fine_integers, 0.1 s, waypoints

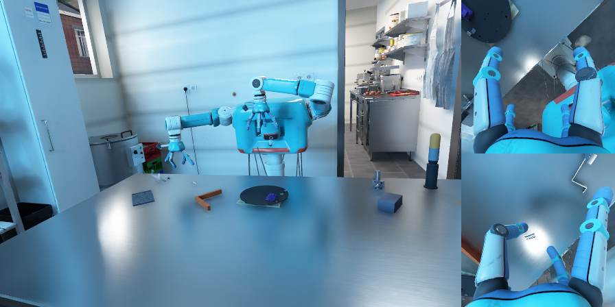R 449 -419 112, -1 -2 -100, -96 26 1, 47, tips 0 -30 123, 93 0 111, 0 31 123, -96 0 109. L 333 7 267, 0 0 -100, 0 -100 0, 126, tips 0 73 123, 73 0 123, 0 -73 123, -73 0 123. Base. Camera 1633 291 483, -91 -32 -24, -31 95 -9
44899,-41927,11205,18923,-24787,90,4735,0,-3009,12344,9334,0,11110,0,3066,12317,-9578,0,10861,33339,692,26720,-31408,39,-10,12610,0,7272,12312,7281,0,12308,0,-7280,12308,-7281,0,12308,0,0,0

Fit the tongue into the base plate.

44663,-40497,11150,22138,-22064,12,4749,0,-2896,12341,9600,0,10848,0,3042,12311,-9531,0,10906,33335,658,26673,-31409,39,-10,12610,0,7273,12311,7282,0,12307,0,-7280,12308,-7281,0,12308,-3,6,-10
